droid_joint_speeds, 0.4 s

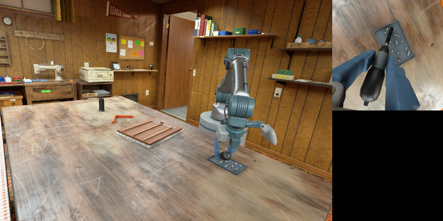R joints -35 49 71 -1 78 -12, 524 342 827, -25 -19 -95, -72 69 6, 31. Torso joints 54. Base. Camera 1193 682 1213, -64 -71 -28, -75 66 7

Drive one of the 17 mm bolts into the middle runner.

[-0.07, 0.01, 0.00, -0.17, -0.01, 0.37, 0.76, 0.000, 0.000, 0.000, 0.000]
